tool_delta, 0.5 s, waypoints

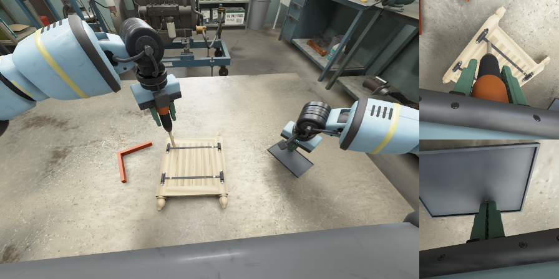R 330 495 345, 19 97 18, -69 0 72, 2. L -135 324 334, 0 100 0, 87 0 50, 37. Base. Head -5 52. Camera 1272, 0 79 62, 100 0 0

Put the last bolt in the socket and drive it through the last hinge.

R507515471495507506498 L500500507500500500463 B500500500
